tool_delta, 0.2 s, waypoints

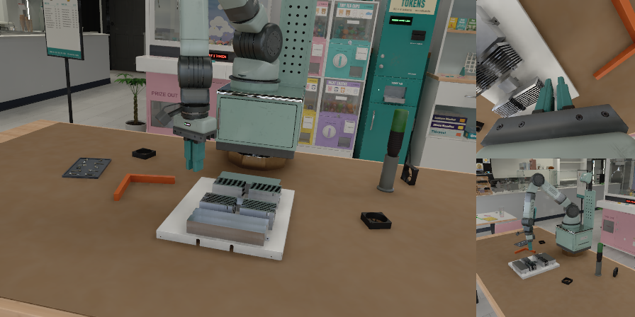R -83 330 880, 3 100 3, -82 0 57, 11. Camera 428, 2 33 94, 100 -7 0

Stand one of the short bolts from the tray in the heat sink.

R510555500501498519500
